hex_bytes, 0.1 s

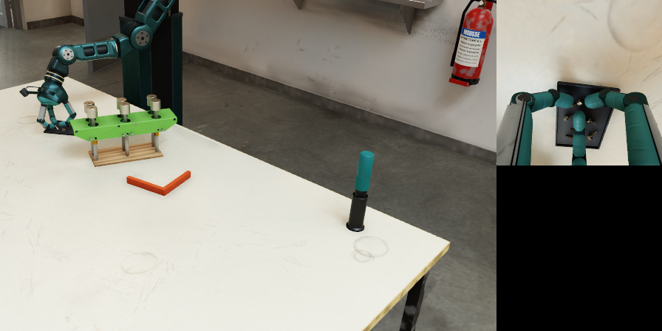R -608 802 1757, 0 100 1, 48 -1 88, 21, tips 0 -19 137, 16 9 136, -16 9 136. Base. Camera 1572, 2 46 89, 100 -5 0

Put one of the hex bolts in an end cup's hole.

801801815800800800DBB800800800800800800800800800800800800
